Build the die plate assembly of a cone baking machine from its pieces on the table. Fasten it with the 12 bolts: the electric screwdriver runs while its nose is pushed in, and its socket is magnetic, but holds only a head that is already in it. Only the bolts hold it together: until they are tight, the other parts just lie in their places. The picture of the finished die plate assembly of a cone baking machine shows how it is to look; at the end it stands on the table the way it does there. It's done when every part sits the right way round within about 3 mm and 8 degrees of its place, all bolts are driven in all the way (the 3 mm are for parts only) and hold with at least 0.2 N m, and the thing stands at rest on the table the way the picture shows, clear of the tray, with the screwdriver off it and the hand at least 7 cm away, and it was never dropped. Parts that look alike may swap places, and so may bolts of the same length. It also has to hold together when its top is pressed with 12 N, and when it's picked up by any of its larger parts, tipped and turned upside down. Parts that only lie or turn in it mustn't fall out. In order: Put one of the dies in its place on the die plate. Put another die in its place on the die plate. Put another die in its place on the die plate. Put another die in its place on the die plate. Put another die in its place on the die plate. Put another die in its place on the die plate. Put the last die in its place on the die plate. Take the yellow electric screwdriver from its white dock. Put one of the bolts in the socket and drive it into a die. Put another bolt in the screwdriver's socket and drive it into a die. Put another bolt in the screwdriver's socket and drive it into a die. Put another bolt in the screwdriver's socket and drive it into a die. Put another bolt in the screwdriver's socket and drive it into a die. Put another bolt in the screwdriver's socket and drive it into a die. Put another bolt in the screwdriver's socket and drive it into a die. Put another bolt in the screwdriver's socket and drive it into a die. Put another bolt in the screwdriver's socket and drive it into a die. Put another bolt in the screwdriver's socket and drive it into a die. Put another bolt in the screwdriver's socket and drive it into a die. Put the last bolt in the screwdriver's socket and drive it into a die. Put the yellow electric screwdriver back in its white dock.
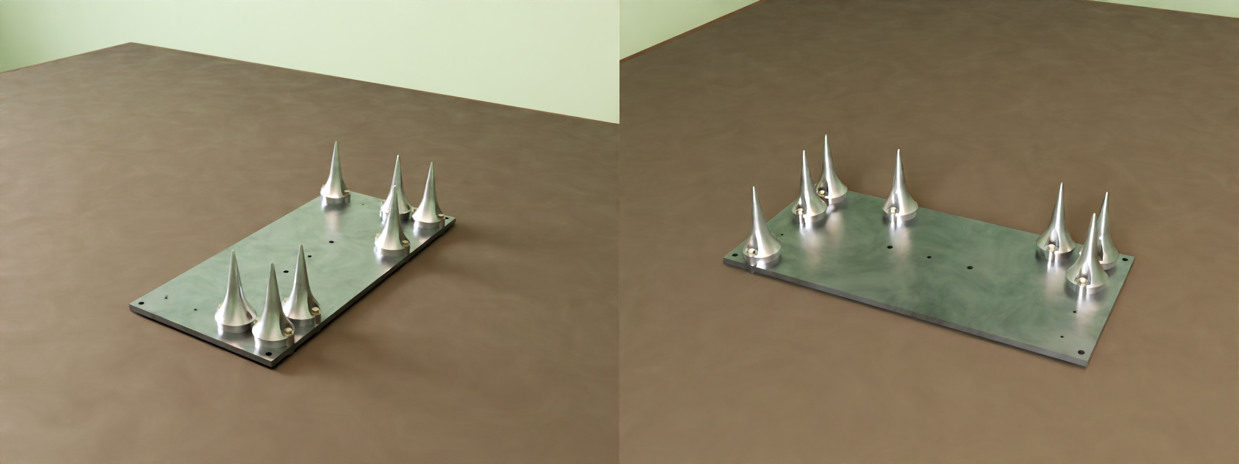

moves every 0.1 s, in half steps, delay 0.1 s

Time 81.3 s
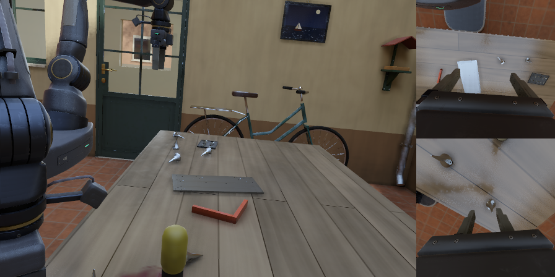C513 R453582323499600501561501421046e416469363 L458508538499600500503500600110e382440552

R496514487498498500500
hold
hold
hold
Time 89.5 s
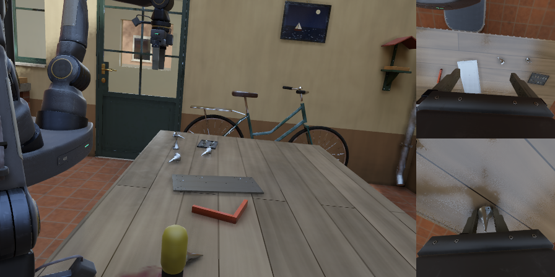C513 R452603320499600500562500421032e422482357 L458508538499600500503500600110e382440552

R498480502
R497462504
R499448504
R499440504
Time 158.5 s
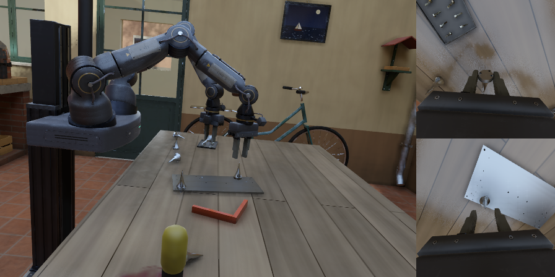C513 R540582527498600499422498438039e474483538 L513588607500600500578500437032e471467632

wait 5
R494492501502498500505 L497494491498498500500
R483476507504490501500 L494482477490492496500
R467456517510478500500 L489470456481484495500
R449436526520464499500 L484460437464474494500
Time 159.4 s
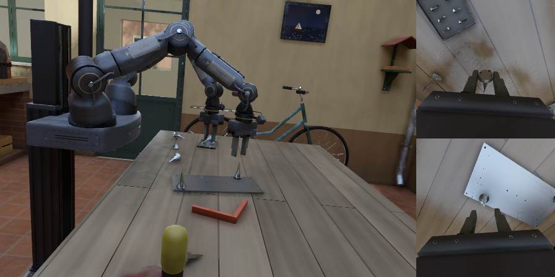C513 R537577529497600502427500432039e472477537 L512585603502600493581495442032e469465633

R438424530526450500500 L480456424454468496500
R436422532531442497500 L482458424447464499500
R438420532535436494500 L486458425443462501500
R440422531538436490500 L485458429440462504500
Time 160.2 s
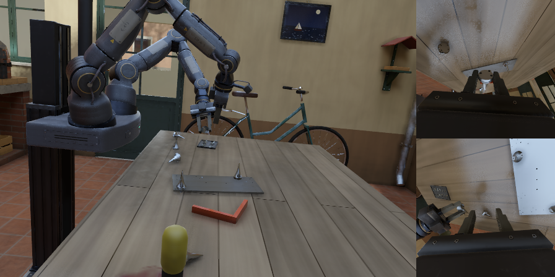C513 R512545543491589545503545411044e452449511 L505568573516568429598479502032e458479664

R440442520522468487500 L484448426440478519500
R457476517513482492500 L483450428444482519500
R472500512507492497500 L486452437453486515500
R487506506 L486462449468492511500
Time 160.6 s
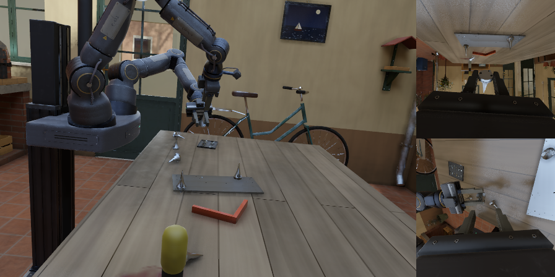C513 R503539547489584553520554418044e445445505 L503558559521539410598496521032e458503675

L488474464481496507500
L493488483491498503500
hold
L498498500
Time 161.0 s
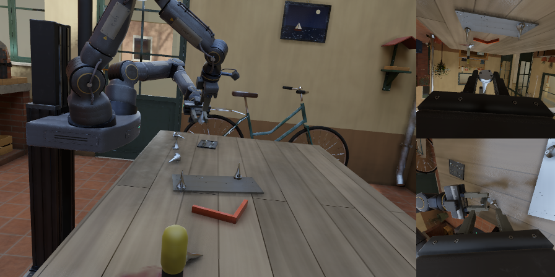C513 R502539547489584553520554418044e445445505 L501555554522532408597501523032e459509676

hold
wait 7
R497510506500498500500
R497526518
R495544530502498502500
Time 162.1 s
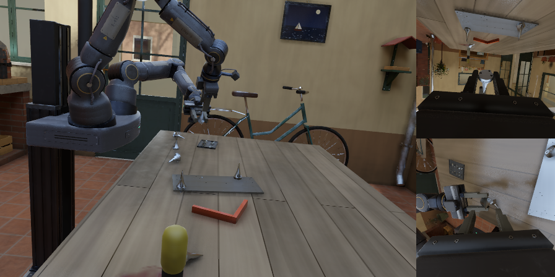C513 R502540548488584553520554418044e447446506 L501555554522532408597501523032e459509676

R492556533
R491554531502500502500
R490544525e527518523
R493530519
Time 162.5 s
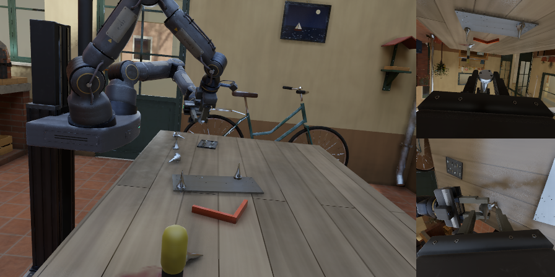C513 R501551555486583553519555419044e453450510 L501555554522532408597501523032e459509676

R494516511
R497508506
R497504504
R498504502
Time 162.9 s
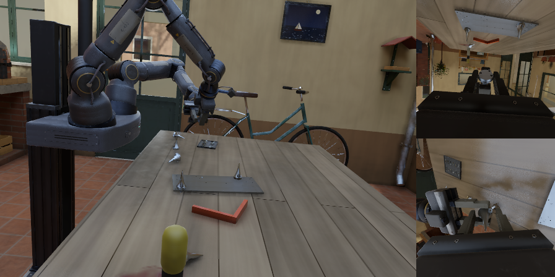C513 R501555557486583554519555419044e454451511 L501555554522532408597501523032e459509676

hold
hold
R498498500500500500460
R498498500500500500460
R498498498500498500460
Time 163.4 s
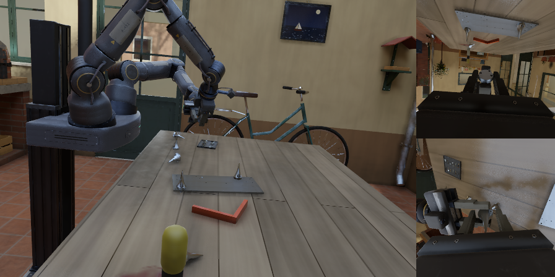C513 R501555557486583553519555419044e455451512 L501555554522532408597501523032e459509676

R498498498
R498498498500500500464
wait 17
L498498500500500500516
hold
hold
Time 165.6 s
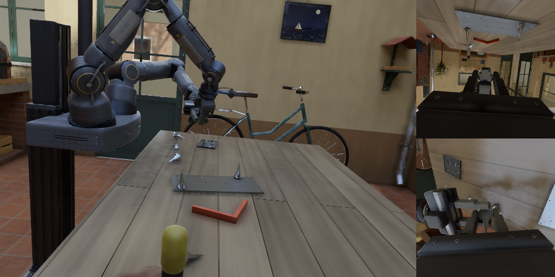C513 R501555557486583553520555419032e455451512 L501555554522532408597501523032e459509676

hold
hold
R498498500
L494496509
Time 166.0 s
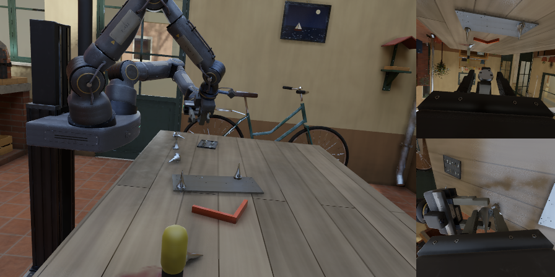C513 R501555557486583553520555419032e455451512 L501555554522532408597501523048e459509676

L487490532
L480480560
L474470583e416458541
R496506489500502500500 L476472585506500503500
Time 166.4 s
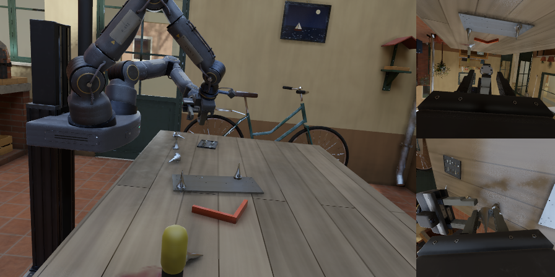C513 R501555557486583553520555419032e455451512 L498551565522532408597501523048e447504682

R490520472496504501500 L482484570519498509500
R486538451487510504500 L491496557536498516500
R483552432479518505500 L493502558551496523500
R478560421471526505500 L493502566563494527500
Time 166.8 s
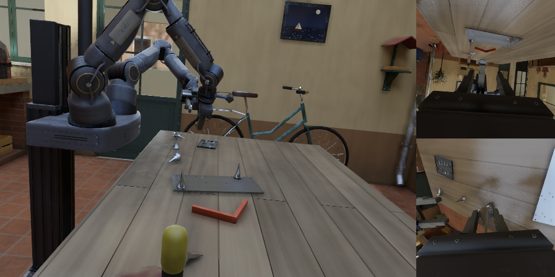C513 R499563549488587547512549413032e455452511 L496550580519554418596505526048e438476675

R474562415465530506500 L493500568566492527500
R472564412463534506500e501506543 L495498570567490525500
R474564413461538504500 L494498572569488524500
R474564415461538502500 L494496576569486522500
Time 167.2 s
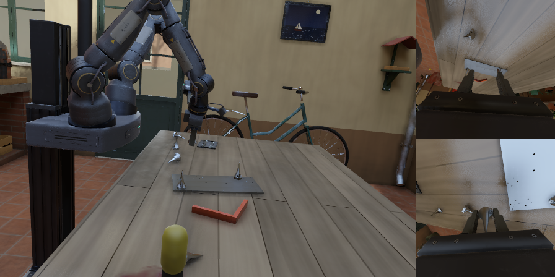C513 R493576531493596526488525404032e456453518 L494550594510588453593509536048e433451651

R473562417464536498500 L491494578567486521500
R475566421468532497500 L492492576560488518500
R477568429474526496500 L495492570547490512500
R481566444482518497500 L497494554531494507500
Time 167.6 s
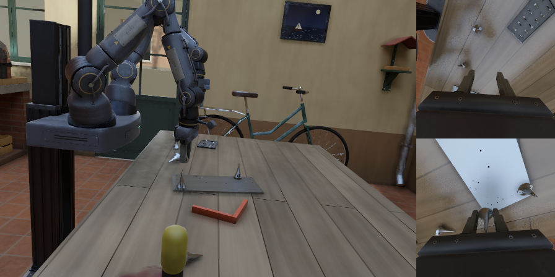C513 R489590515498600504466503406032e462460525 L493548610501600493588503547048e434446643

R489552468490510498500 L496496526516498503500
R494534487 L497498506506500501500
R498514498
R498502500
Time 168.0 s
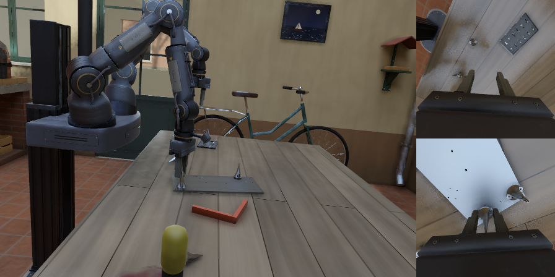C513 R487599510499600500462499407032e467465523 L493548614499600500588501548048e434446642

hold
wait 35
R498500500
R498502498500500498500
R498506498
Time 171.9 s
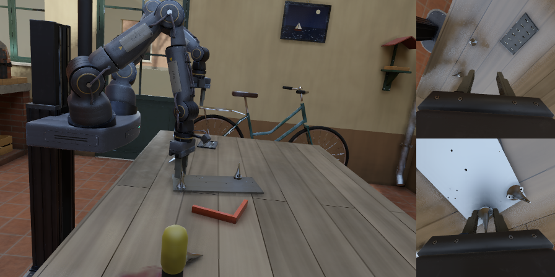C513 R487599510499600500462499407032e468466523 L493548614499600500588501548048e434446642

R498508498
R500508500
R500506500
R500506500
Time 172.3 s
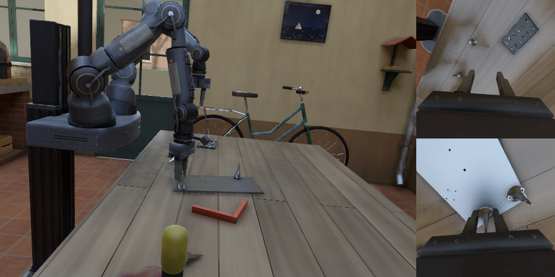C513 R487601510499600500462500407032e469467522 L493548613499600500588501548048e434446642

R498504500
R498504500
hold
hold
